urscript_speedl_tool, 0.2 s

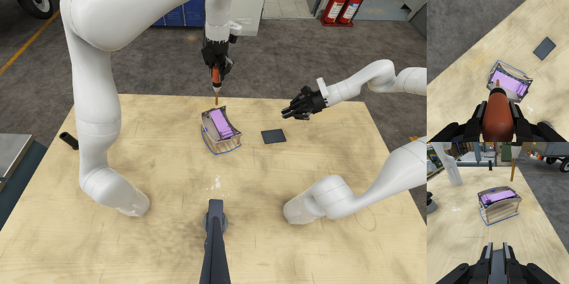R 320 609 509, -77 64 3, 4 0 100, 17. L 14 466 584, 1 100 0, 75 0 -66, 36. Camera 810, 0 86 51, 100 0 0

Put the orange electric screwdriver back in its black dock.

speedl(in_tool([0.000, 0.000, 0.000, 0.00, 0.00, 0.00]), a=5) # right
rq_move(204) # right
speedl(in_tool([-0.069, -0.191, -0.088, 0.01, 0.01, -0.16]), a=5) # left
rq_move(194) # left
